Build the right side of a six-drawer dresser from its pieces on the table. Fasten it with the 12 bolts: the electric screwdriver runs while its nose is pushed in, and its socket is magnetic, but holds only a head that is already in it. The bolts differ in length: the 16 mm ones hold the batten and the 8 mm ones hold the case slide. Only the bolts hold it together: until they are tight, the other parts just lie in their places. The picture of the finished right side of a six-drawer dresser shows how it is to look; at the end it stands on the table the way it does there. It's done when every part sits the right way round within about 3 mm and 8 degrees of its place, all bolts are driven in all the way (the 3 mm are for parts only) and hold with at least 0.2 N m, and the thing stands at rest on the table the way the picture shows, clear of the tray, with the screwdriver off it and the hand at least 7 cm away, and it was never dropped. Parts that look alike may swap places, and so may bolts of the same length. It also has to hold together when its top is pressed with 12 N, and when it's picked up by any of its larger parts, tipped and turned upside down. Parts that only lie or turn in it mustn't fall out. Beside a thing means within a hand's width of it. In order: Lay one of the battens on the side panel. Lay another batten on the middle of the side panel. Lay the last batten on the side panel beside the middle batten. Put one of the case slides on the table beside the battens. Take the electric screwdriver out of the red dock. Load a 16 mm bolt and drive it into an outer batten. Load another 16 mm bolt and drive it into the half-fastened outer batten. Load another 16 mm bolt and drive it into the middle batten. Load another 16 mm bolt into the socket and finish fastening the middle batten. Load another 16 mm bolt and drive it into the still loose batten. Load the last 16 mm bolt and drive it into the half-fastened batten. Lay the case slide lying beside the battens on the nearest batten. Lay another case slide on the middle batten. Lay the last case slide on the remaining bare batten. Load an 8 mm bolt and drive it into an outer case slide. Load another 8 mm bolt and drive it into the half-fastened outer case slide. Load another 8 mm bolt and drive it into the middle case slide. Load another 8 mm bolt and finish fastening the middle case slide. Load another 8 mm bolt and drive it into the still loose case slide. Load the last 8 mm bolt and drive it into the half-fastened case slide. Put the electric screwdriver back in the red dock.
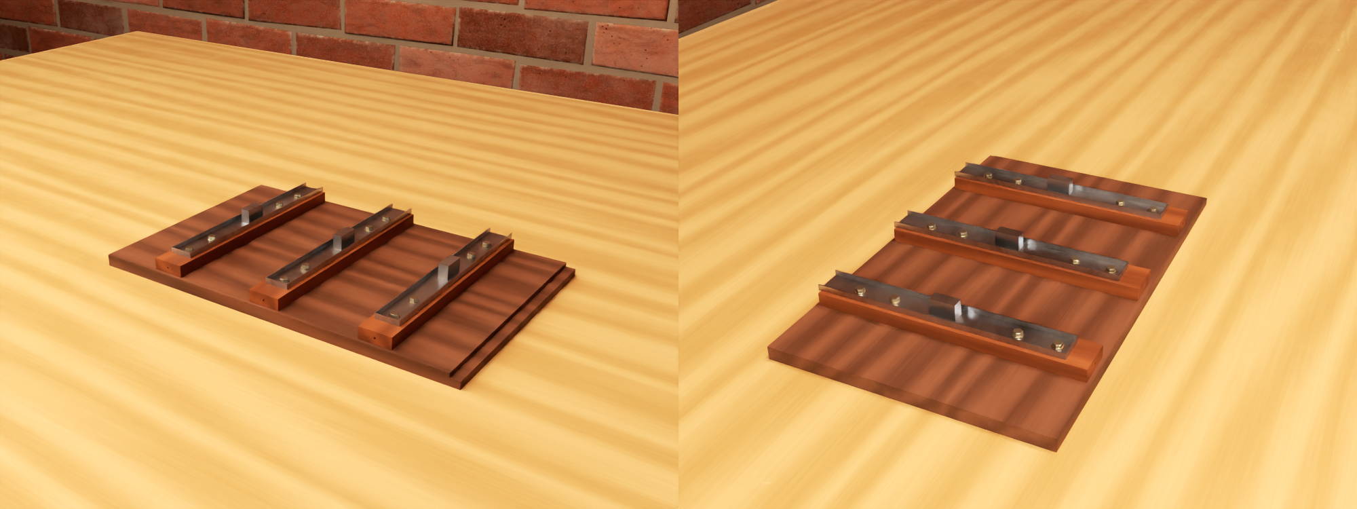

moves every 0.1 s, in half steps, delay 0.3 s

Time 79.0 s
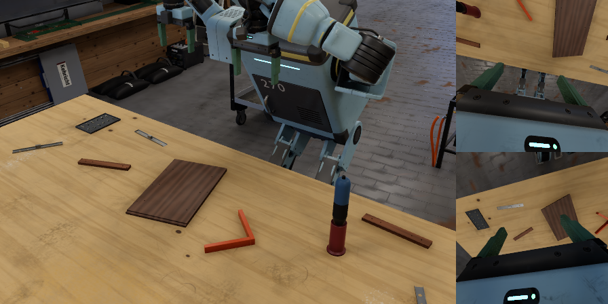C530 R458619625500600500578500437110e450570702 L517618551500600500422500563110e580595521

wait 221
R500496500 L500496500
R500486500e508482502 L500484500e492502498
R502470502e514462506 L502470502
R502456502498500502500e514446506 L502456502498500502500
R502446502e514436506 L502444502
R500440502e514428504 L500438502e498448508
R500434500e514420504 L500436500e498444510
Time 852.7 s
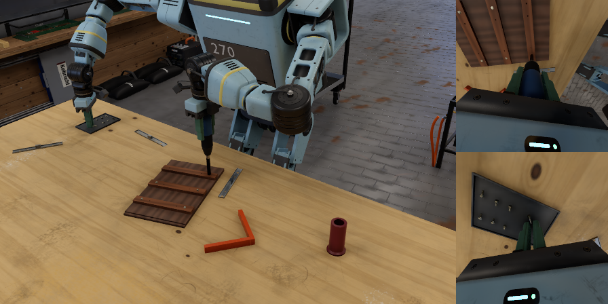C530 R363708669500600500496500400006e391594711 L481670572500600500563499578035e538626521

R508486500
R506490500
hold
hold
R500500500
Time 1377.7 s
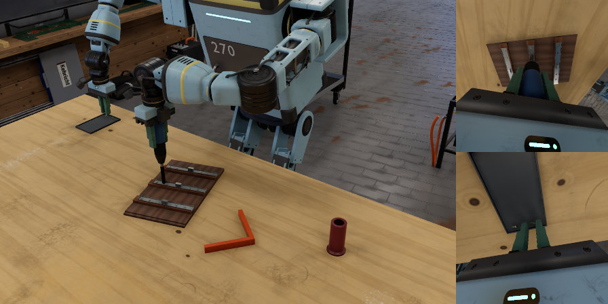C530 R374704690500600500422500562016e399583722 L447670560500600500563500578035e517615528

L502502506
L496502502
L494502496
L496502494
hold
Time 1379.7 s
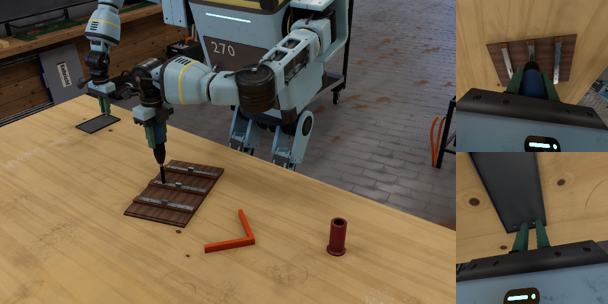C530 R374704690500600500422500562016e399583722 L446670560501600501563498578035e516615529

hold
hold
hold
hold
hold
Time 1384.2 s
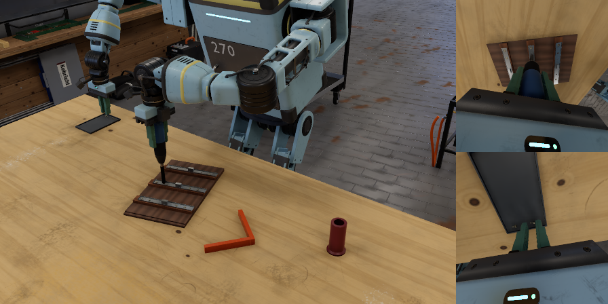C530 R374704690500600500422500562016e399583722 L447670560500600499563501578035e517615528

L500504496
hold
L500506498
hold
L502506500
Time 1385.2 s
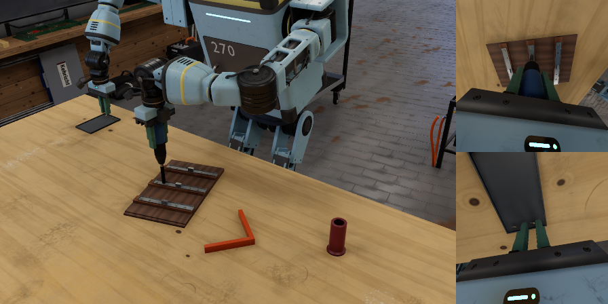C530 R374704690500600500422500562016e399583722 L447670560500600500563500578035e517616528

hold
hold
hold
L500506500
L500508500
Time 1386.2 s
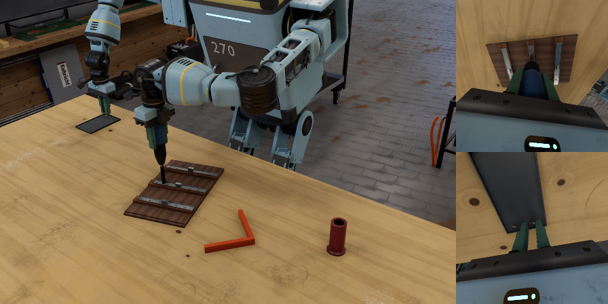C530 R374704690500600500422500562016e399583722 L447671560500600500563500578035e517616529

hold
L502506498
hold
L500506500
L500506500
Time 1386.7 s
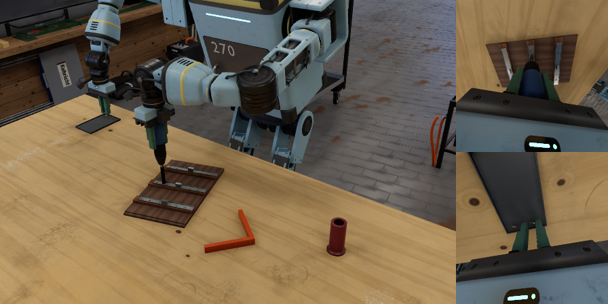C530 R374704690500600500422500562016e399583722 L447671560500600500563500578035e517616528

L500508500
hold
hold
hold
hold
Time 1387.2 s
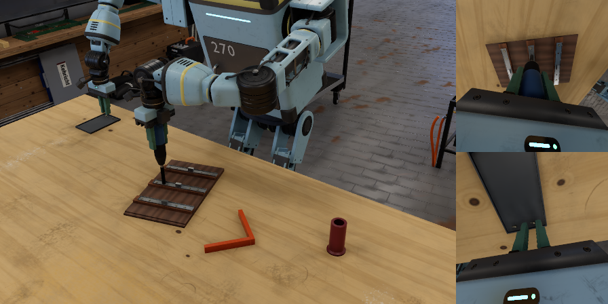C530 R374704690500600500422500562016e399583722 L447671560500600500563500578035e517616529

hold
hold
L502508500
hold
hold
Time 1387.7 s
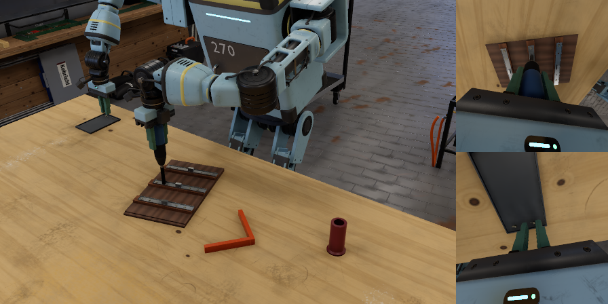C530 R374704690500600500422500562016e399583722 L447671560500600500563500578035e517616529

hold
hold
hold
hold
hold
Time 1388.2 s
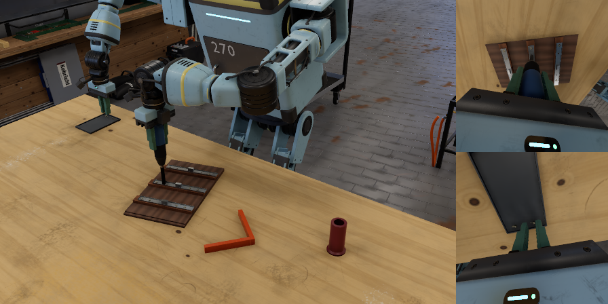C530 R374704690500600500422500562016e399583722 L447671560500600500563500578035e517616529

hold
hold
hold
hold
hold
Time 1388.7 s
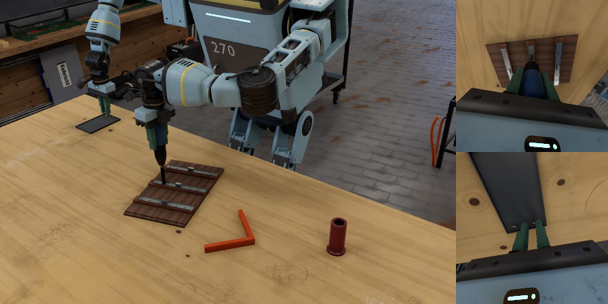C530 R374704690500600500422500562016e399583722 L447671560500600500563500578035e517616529

hold
hold
hold
hold
hold
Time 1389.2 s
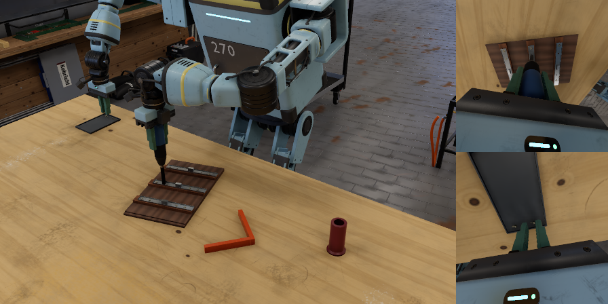C530 R374704690500600500422500562016e399583722 L447671560500600500563500578035e517616529

hold
hold
hold
hold
L500504498
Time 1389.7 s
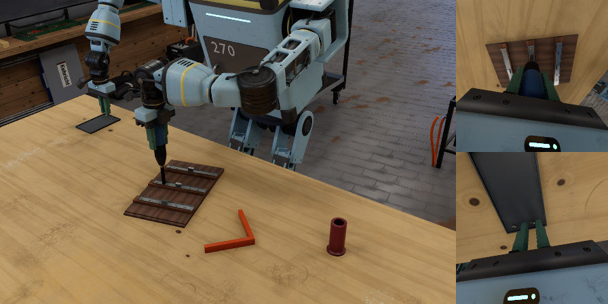C530 R374704690500600500422500562016e399583722 L447671560500600500563500578035e517616529

L502500498
L502498500
L502498500
hold
hold
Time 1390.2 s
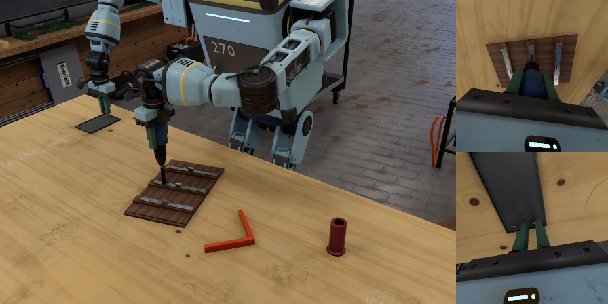C530 R374704690500600500422500562016e399583722 L447671560500600500563500578035e517616528

hold
hold
hold
hold
hold
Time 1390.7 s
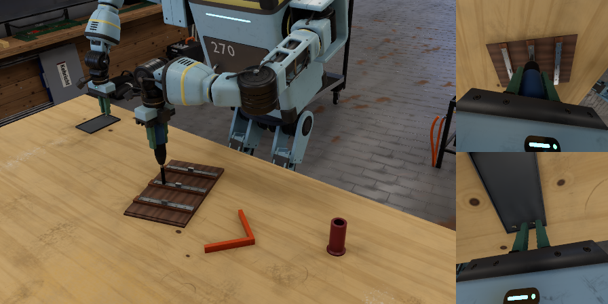C530 R374704690500600500422500562016e399583722 L447670560500600500563500578035e518616528

hold
hold
hold
hold
hold
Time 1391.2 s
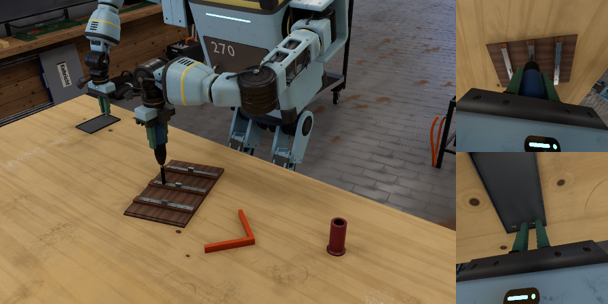C530 R374704690500600500422500562016e399583722 L447670560500600500563500578035e518616528

hold
hold
hold
hold
hold
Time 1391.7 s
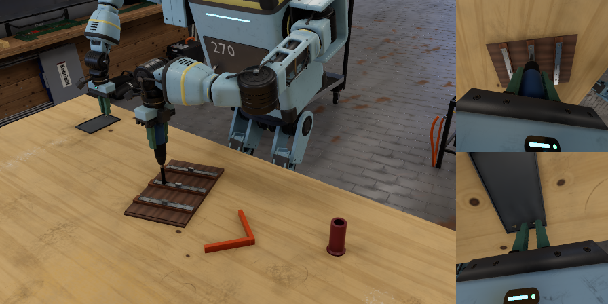C530 R374704690500600500422500562016e399583722 L447670560499600500563500578035e518616528

hold
hold
hold
hold
hold
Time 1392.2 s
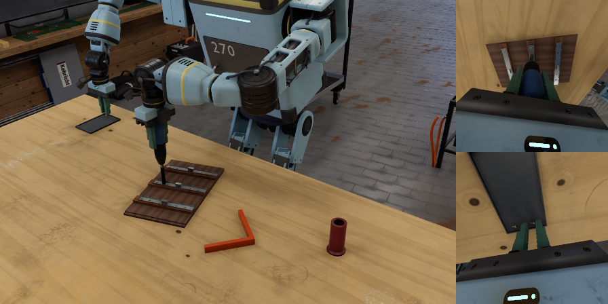C530 R374704690500600500422500562016e399583722 L447670560499600500563500578035e518616528

hold
hold
hold
hold
hold
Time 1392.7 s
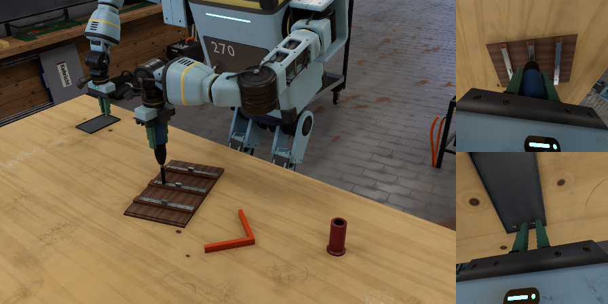C530 R374704690500600500422500562016e399583722 L447670560499600500563500578035e518616528

hold
hold
hold
hold
hold
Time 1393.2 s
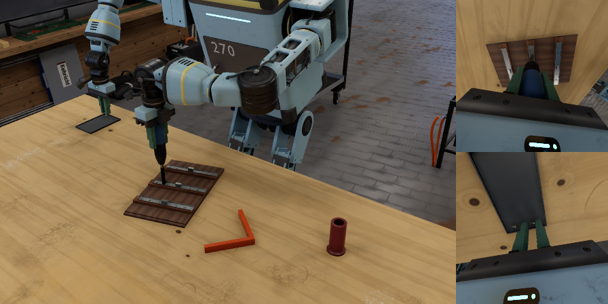C530 R374704690500600500422500562016e399583722 L447670560499600500563500578035e518616528

hold
hold
hold
hold
hold
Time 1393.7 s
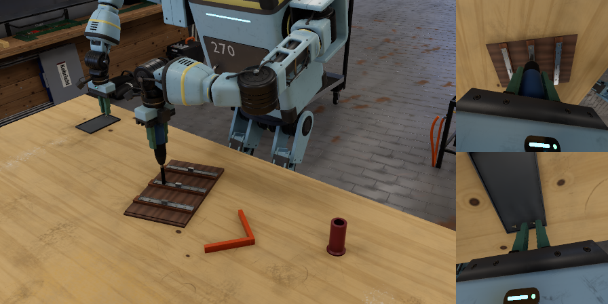C530 R374704690500600500422500562016e399583722 L447670560499600500563500578035e518616528

hold
hold
hold
hold
hold
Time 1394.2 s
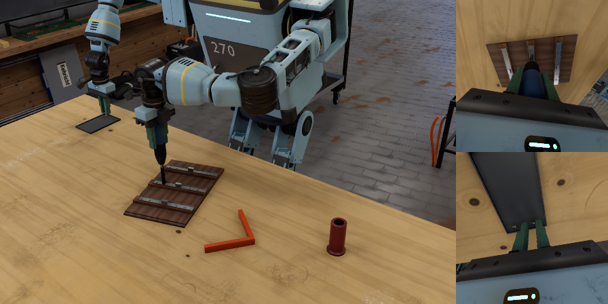C530 R374704690500600500422500562016e399583722 L447670560499600500563500578035e518616528

hold
hold
hold
hold
hold
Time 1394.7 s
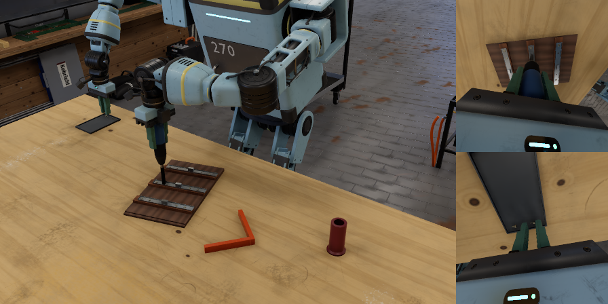C530 R374704690500600500422500562016e399583722 L447670560499600500563500578035e518616528

hold
hold
hold
hold
hold
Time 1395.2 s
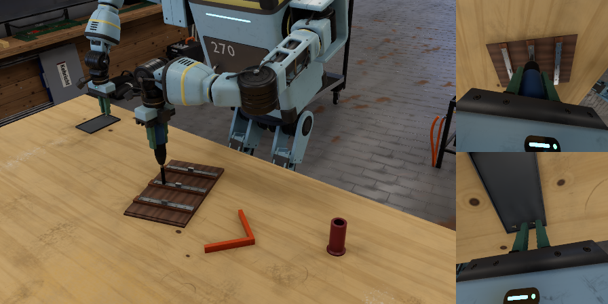C530 R374704690500600500422500562016e399583722 L447670560499600500563500578035e518616528

hold
hold
hold
hold
hold
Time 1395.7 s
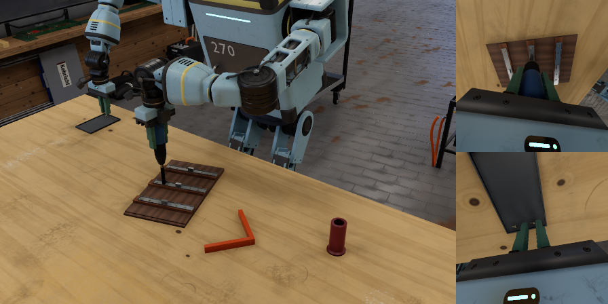C530 R374704690500600500422500562016e399583722 L447670560500600500563500578035e518616528

hold
hold
hold
hold
hold
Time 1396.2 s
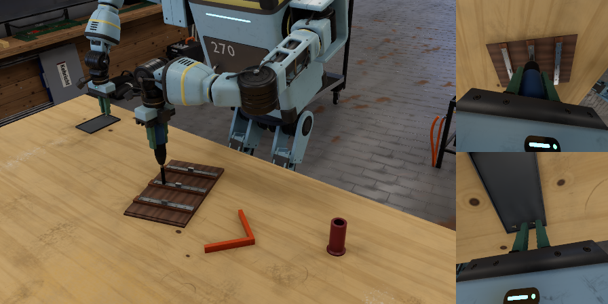C530 R374704690500600500422500562016e399583722 L447670560500600500563500578035e518616528

hold
hold
hold
hold
hold
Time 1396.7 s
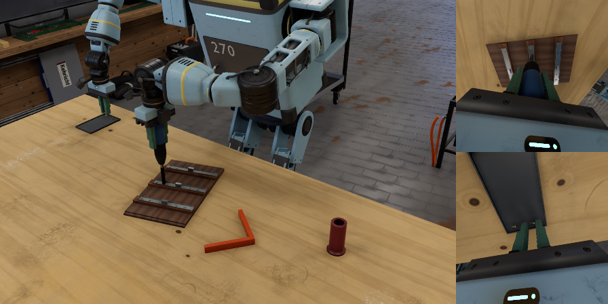C530 R374704690500600500422500562016e399583722 L447670560500600500563500578035e518616528

hold
hold
hold
hold
hold
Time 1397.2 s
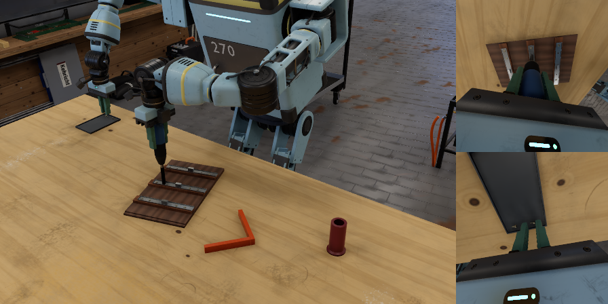C530 R374704690500600500422500562016e399583722 L447670560500600500563500578035e518616528

hold
hold
hold
hold
hold
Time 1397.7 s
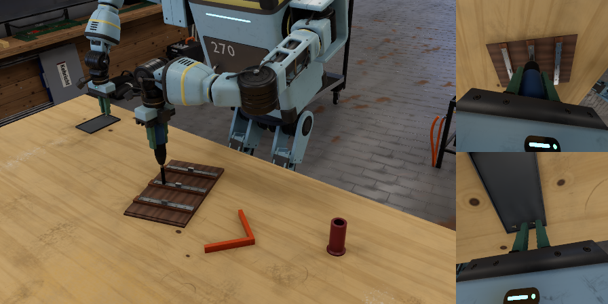C530 R374704690500600500422500562016e399583722 L447670560500600500563500578035e518616528

hold
hold
hold
hold
hold
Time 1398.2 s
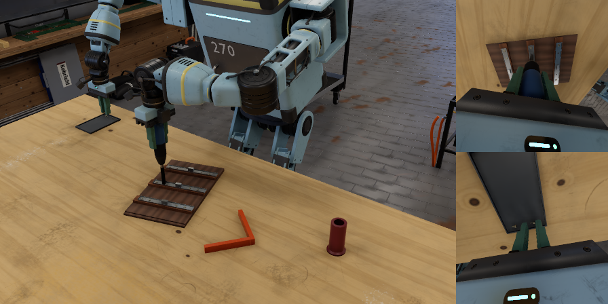C530 R374704690500600500422500562016e399583722 L447670560500600500563500578035e518616528

hold
hold
hold
hold
hold
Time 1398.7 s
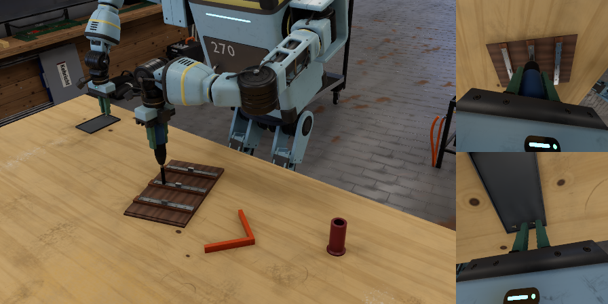C530 R374704690500600500422500562016e399583722 L447670560500600500563500578035e518616528

hold
hold
hold
hold
hold
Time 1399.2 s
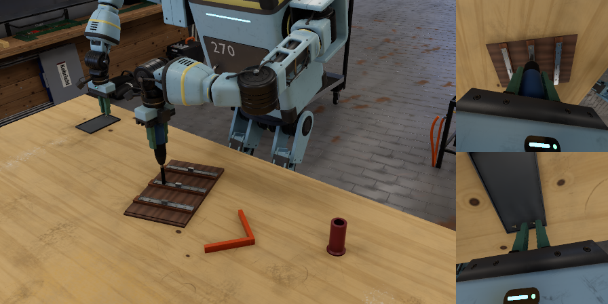C530 R374704690500600500422500562016e399583722 L447670560500600500563500578035e518616528

hold
hold
hold
hold
hold
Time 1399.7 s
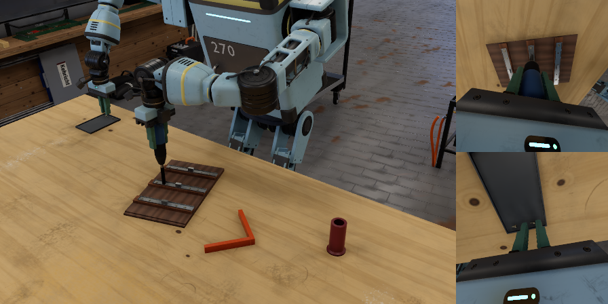C530 R374704690500600500422500562016e399583722 L447670560500600500563500578035e518616528

hold
hold
R500502500
R500504500
R500506500
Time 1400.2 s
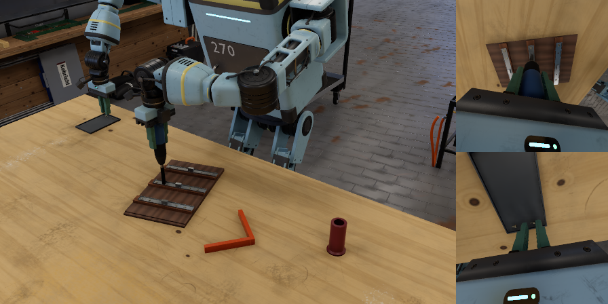C530 R374704690500600500422500562016e399583722 L447670560500600500563500578035e518616528

R500508500
R500508500
R498508500
R498508500
R500508500
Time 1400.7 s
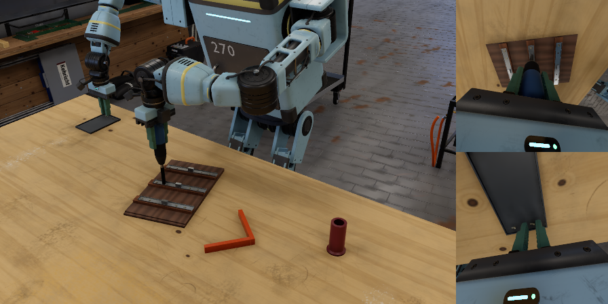C530 R374705690500600500422500562016e399585722 L447670560500600500563500578035e518616528

R502508500
hold
R500504500
R500504502
R502504502
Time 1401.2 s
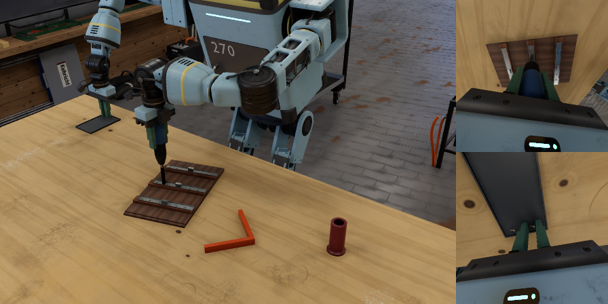C530 R374707690500600500422500562016e399587723 L447670560500600500563500578035e518616528

R500504500
R500504500
R500500500 L500498500500500500500
hold
hold
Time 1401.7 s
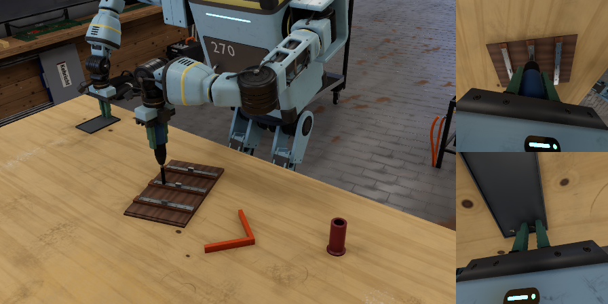C530 R374708690500600500422500562016e399588723 L447670560499600500563500578035e518616528

hold
hold
hold
R500500500500500500496
hold
